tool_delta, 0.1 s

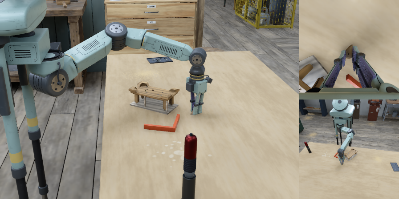R 203 737 1541, 0 100 0, 56 0 -83, 17. Base. Camera 760, 0 41 91, 100 0 0

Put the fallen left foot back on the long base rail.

R500500493500500500483 B500500500
